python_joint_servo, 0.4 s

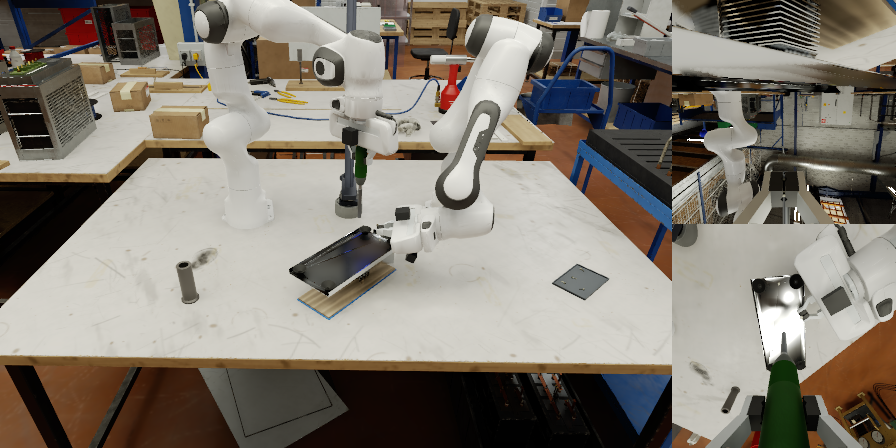R joints 60 -7 -12 119 -2 68 -85, 412 23 384, 0 0 -100, 73 69 0, 31. L joints -38 18 53 146 81 64 25, 420 83 181, -17 -96 -23, 98 -18 1, 2. Camera 1458 -22 805, -86 -1 -51, -2 100 0
right.servo_j([1.042, -0.119, -0.205, 2.069, -0.029, 1.191, -1.479])
right.gripper.move(0.031)
left.servo_j([-0.665, 0.321, 0.920, 2.545, 1.419, 1.110, 0.428])
left.gripper.move(0.002)

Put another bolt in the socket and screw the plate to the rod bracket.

right.servo_j([1.042, -0.119, -0.205, 2.067, -0.029, 1.194, -1.479])
right.gripper.move(0.020)
left.servo_j([-0.597, 0.397, 0.980, 2.514, 1.514, 1.004, 0.408])
left.gripper.move(0.000)
